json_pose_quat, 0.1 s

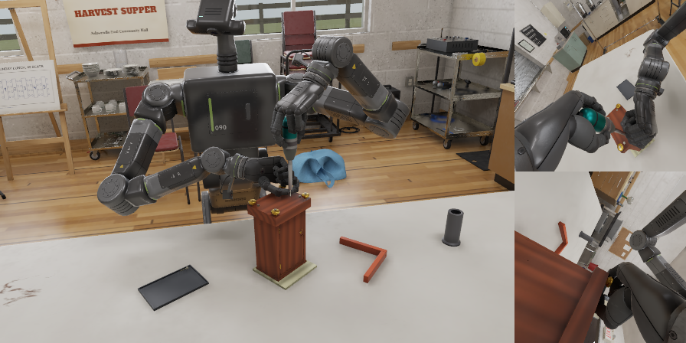R 456 110 206, 89 42 -20, -43 90 0, 0, tips 18 41 106, 19 54 107, 7 44 66, -10 42 58, -21 41 53. L 447 110 341, 2 -4 -100, -44 90 -5, 28, tips 15 -27 124, 23 -69 125, 6 -69 125, -10 -43 56, -22 -42 51. Base. Camera 1331 -71 654, -91 10 -40, 13 99 -5
{"right": {"position": [0.456, 0.110, 0.206], "rotation": [0.619, -0.169, 0.755, 0.138], "gripper": 0.000, "thumb": [0.018, 0.041, 0.106], "index": [0.019, 0.054, 0.107], "middle": [0.007, 0.044, 0.066], "ring": [-0.010, 0.042, 0.058], "little": [-0.021, 0.041, 0.053]}, "left": {"position": [0.447, 0.110, 0.341], "rotation": [0.003, -0.227, 0.974, -0.023], "gripper": 0.028, "thumb": [0.015, -0.027, 0.124], "index": [0.023, -0.069, 0.125], "middle": [0.006, -0.069, 0.125], "ring": [-0.010, -0.043, 0.056], "little": [-0.022, -0.042, 0.051]}, "base": [0.000, 0.000, 0.000]}

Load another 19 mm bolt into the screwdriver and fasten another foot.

{"right": {"rotation": [0.619, -0.168, 0.755, 0.138], "thumb": [0.018, 0.043, 0.105], "index": [0.020, 0.051, 0.105], "little": [-0.021, 0.040, 0.053]}, "left": {"position": [0.448, 0.109, 0.347], "gripper": 0.012, "thumb": [0.017, -0.041, 0.120], "index": [0.022, -0.062, 0.124], "middle": [0.006, -0.061, 0.122], "ring": [-0.011, -0.042, 0.056], "little": [-0.021, -0.042, 0.051]}}
